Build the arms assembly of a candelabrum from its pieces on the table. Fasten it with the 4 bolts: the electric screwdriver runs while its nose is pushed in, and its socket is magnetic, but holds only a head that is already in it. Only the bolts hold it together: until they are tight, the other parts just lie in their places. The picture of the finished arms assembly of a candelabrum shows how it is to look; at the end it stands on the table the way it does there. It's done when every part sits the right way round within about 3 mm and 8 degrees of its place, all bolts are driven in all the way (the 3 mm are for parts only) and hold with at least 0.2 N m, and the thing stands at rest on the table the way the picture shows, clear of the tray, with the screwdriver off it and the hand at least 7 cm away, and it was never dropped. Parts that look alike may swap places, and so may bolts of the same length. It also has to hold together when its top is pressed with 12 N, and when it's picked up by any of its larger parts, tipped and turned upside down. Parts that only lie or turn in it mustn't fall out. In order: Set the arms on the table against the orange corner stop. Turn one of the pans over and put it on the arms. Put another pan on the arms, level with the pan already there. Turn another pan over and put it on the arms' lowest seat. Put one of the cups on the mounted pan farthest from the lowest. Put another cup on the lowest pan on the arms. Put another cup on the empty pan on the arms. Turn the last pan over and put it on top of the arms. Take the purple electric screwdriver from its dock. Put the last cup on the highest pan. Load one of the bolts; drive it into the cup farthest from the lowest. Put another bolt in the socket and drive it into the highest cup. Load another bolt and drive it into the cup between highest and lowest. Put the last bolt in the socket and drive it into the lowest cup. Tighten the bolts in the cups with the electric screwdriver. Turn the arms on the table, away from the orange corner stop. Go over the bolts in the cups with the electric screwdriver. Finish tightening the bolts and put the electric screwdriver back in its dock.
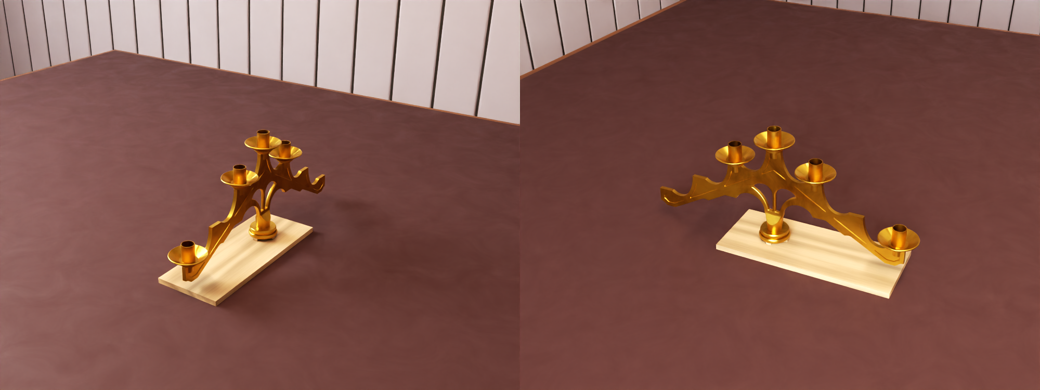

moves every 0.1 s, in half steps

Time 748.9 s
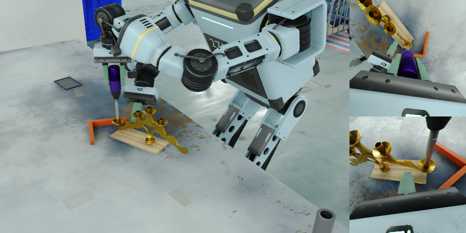C529 R466665531480567429404500527000e452631644 L452630532500600501400500495036e517605502

R511520477509498497500
R501516483504500499500
R498512488
R497506492
hold
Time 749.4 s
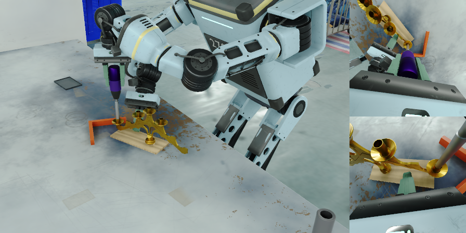C529 R467669527482571432403500526000e453632638 L452630532500600501400500495036e517605502

hold
hold
R500502500
hold
hold
R500504500
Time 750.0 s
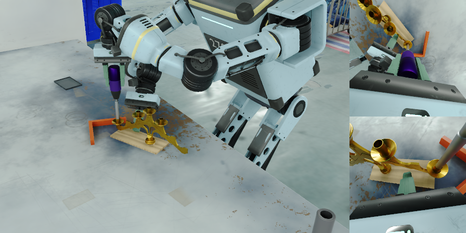C529 R468669527482571432403500526000e453632638 L452630532500600501400500495036e517605502

R500508500
R500512500
R500512500
R500512500
R500514500 L499500498
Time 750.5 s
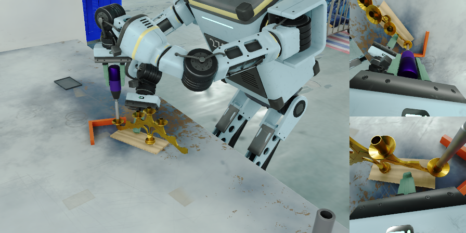C529 R468670527482570431403500526000e453633638 L452630532500600500400500495036e517605502

L499492498e499488496
L500480500
L501462502e496464495
L501458504
L500468506e497466497
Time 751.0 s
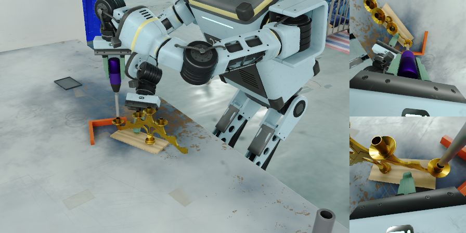C529 R468670526482570431403500526000e453633638 L452624532500600500400500495036e516599501

L498482507
hold
hold
L500498500
hold
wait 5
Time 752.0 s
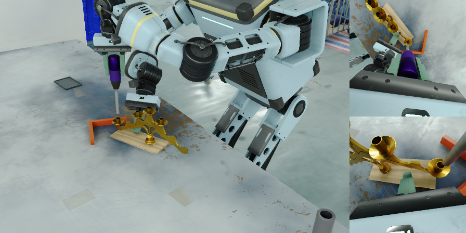C529 R468670526482570431403500526000e453633638 L452622533500600500400500495036e516596501

hold
hold
hold
hold
hold
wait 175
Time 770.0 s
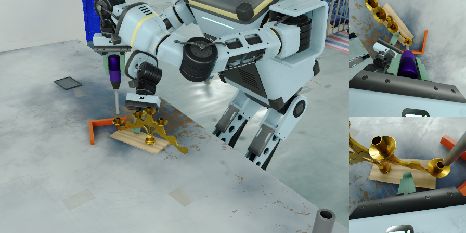C529 R468670526482570431403500526000e453633638 L452622533500600500400500495036e516596501

hold
hold
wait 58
L501496497500502500500
L506492494500508500500e504490488
L515486489500518500500e510480473
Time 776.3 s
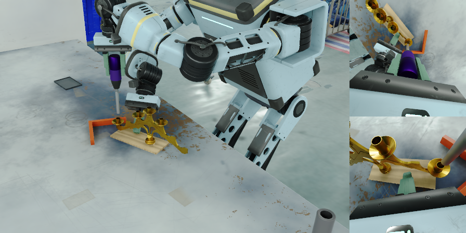C529 R468670526482570431403500526000e453633638 L452621533500600500400500496036e516596500

L527478478500532500500e519470456
L539470470502544499500e528458444
L547460463502554499500e538444437
L550456460500556500500e544436437
L547462465499552498500e543442446
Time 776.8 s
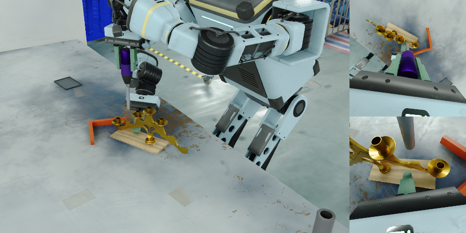C529 R468670526482570431403500526000e454633638 L462614526500600500406500534036e525583485

Re497500499 L539468472499544498500e537450458
L525480481499528498500e527468474
Re502496499 L513486487500516500500
L506498494
hold
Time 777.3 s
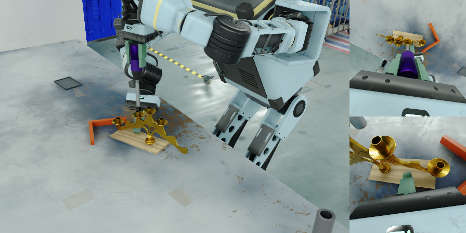C529 R468670527482570431403500526000e453632638 L470608520500600500420500560036e532575479

hold
hold
hold
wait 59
L499502498
R499510504 L497506499
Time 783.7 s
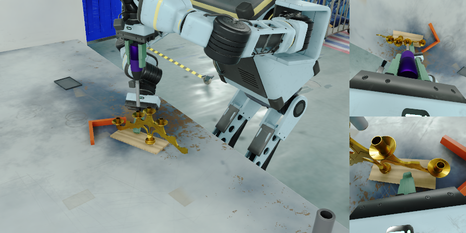C529 R468670526482570431403500526000e453632638 L470608520500600500420500560036e531575479

R499506504 L497510497
R499500503 L496512495
R498496501 L499512496
R498494501 L499508498
R501494502
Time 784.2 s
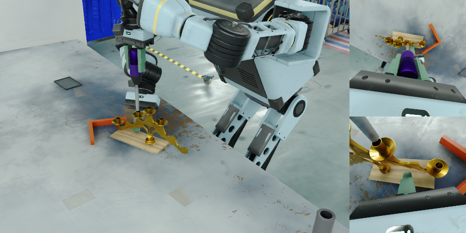C529 R467670527482571432403500526000e453632638 L469612520500600500420500560036e532577479

hold
hold
hold
Re523536505 Le492532503
R500500500
hold
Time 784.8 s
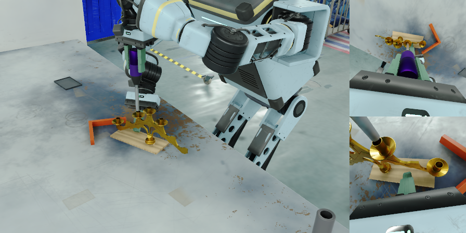C529 R468670527482571432403501526000e455636639 L469612520501600500420500560036e530582479

hold
hold
L500500500
hold
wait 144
L503500501
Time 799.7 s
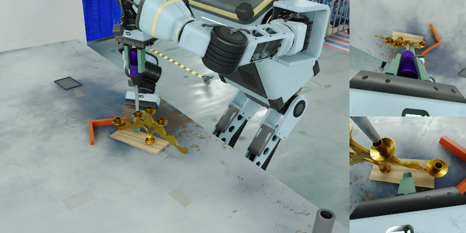C529 R467669527482571432403500526000e455636639 L469612520500600500420500560036e530581479

hold
L502500499
hold
L501500502
hold
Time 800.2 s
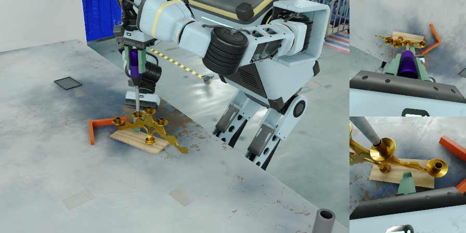C529 R467669527482571432403500526000e455636639 L470612520500600500420500560036e531582479

L500500500
hold
hold
hold
L500500500
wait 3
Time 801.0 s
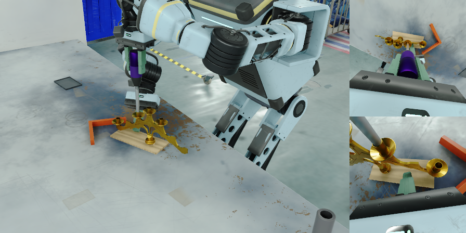C529 R467669527482571432403500526000e455636639 L470613520500600500420500560036e531582479

L501500502
hold
L500500500
hold
L502500499
hold
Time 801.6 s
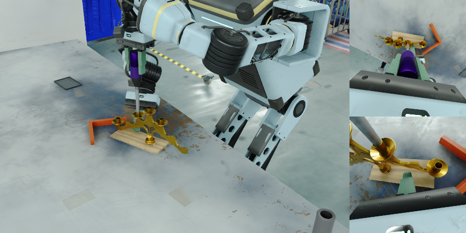C529 R467669527482571432403500526000e455636639 L470613520500600500420500560036e531582479

L500500500
hold
hold
hold
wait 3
L500502500
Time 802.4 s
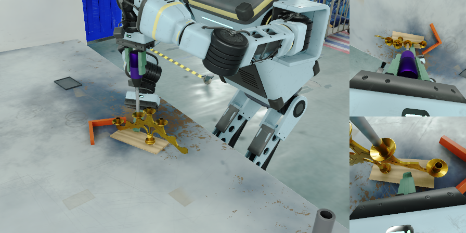C529 R467669527482571432403500526000e455636639 L470614520500600500420500560036e531583479

L500508500500502500500
L500512500
L500512500
L500510500
L500512500500502500500
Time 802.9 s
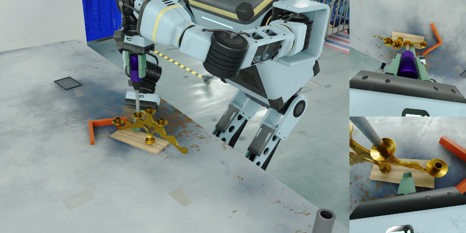C529 R468669527482571432403500526000e455636639 L470616520500600500420500560036e531584478

hold
L500506500
hold
L500506500
L500508500500502500500
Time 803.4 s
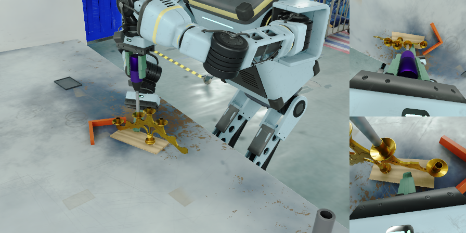C529 R468669527482571432403500526000e455636639 L470617520500600500421500561036e531584478

hold
L500508500
L500508500502502499500
hold
L500508500
